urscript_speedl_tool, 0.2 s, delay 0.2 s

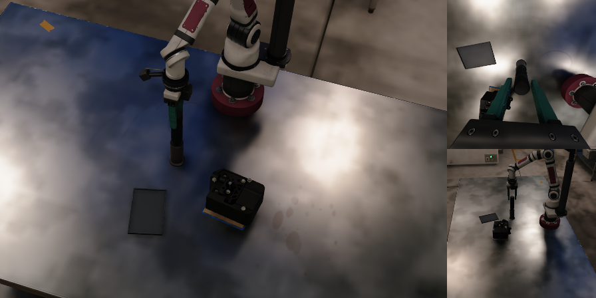R -58 1369 1133, 1 100 0, 28 0 96, 42. Camera 1568, 4 80 60, 100 -5 0

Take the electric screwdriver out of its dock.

speedl(in_tool([0.001, 0.000, 0.099, 0.00, 0.00, 0.00]), a=5)
rq_move(122)
